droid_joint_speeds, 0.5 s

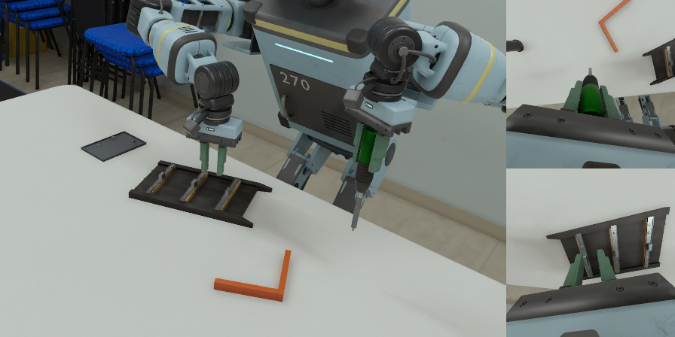R joints 130 13 -103 95 -82 78 -122, 480 -5 869, 0 0 -100, 38 -93 0, 26. L joints 141 63 -89 107 104 -105 26, 470 345 1030, 2 0 -100, -33 -94 0, 31. Torso joints 356. Base. Camera 1242 671 1461, -70 -51 -50, -63 77 8

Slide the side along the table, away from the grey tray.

[0.00, 0.00, 0.00, 0.00, 0.00, 0.00, 0.00, 0.77, 0.00, 0.00, 0.00, 0.00, 0.00, 0.00, 0.00, 1.00, 0.000, -0.002, 0.142, 0.001]
